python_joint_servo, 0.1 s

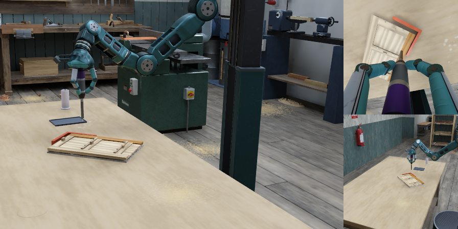R joints -9 42 88 32 -98 145, 586 150 211, -1 5 -100, -52 -85 -4, 23, tips 0 -20 151, 17 10 151, -17 10 150. Torso joints 658. Base. Camera 550 1946 593, -17 -95 -26, -99 17 3
arm.servo_j([-0.165, 0.726, 1.532, 0.558, -1.719, 2.532])
arm.gripper.move(0.023)
arm.move_thumb(0.000, -0.020, 0.151)
arm.move_index(0.017, 0.010, 0.151)
arm.move_middle(-0.017, 0.010, 0.150)
torso.move(0.658)
base.move(0.000, 0.000, 0.000)

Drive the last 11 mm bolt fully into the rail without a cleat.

arm.servo_j([-0.210, 0.862, 1.329, 0.487, -1.611, 2.584])
arm.gripper.move(0.008)
arm.move_thumb(0.002, 0.004, 0.137)
arm.move_index(-0.006, -0.013, 0.132)
arm.move_middle(-0.004, -0.008, 0.140)
base.move(0.000, 0.000, 0.001)
